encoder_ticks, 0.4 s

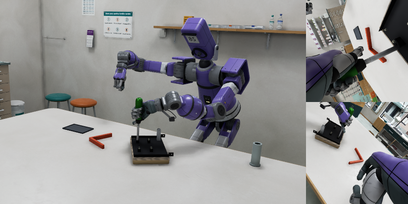R joints 123 82 -74 109 97 -67 -2, 499 -330 964, 0 0 -100, 87 49 1, 6, tips 18 32 106, 18 62 108, 7 43 74, -10 40 66. L joints 90 7 -25 63 64 -52 -120, 770 -3 918, 92 -19 -34, 24 96 10, 0, tips 65 -95 79, 21 -31 72, 5 -28 60, -10 -25 53. Torso joints 311. Base. Camera 1763 924 1324, -76 -61 -23, -63 77 4
3452,2986,1205,3291,3148,1283,2023,6,18,32,106,18,62,108,7,43,74,-10,40,66,3068,2124,1765,2762,2781,1458,686,0,65,-95,79,21,-31,72,5,-28,60,-10,-25,53,311,0,0,2048

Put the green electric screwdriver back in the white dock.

3452,2986,1205,3291,3148,1283,2023,6,18,32,106,18,62,107,6,43,74,-10,40,66,3059,2135,1742,2794,2735,1488,759,0,65,-95,80,22,-31,66,5,-32,59,-11,-29,51,311,0,0,2048
